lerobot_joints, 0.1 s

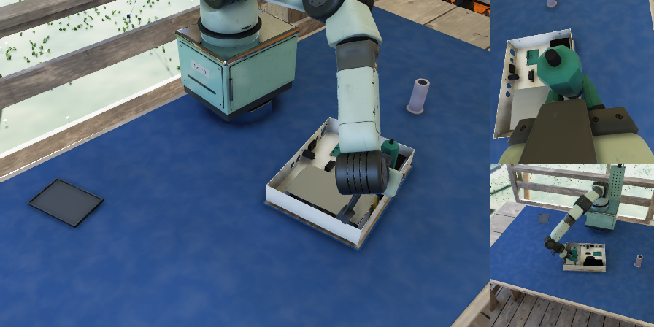R joints 3 72 -33 67 -115 -94 25, 533 -73 132, -18 72 -66, 97 26 1, 38. Camera 876 -760 830, -55 49 -68, 67 74 0
{"j1.pos": 3.1, "j2.pos": 72.5, "j3.pos": -32.6, "j4.pos": 67.1, "j5.pos": -114.8, "j6.pos": -94.4, "j7.pos": 24.7, "grip.pos": 41}

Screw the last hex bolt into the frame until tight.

{"j1.pos": 3.2, "j2.pos": 72.7, "j3.pos": -32.5, "j4.pos": 66.9, "j5.pos": -114.7, "j6.pos": -94.3, "j7.pos": 24.6, "grip.pos": 0}
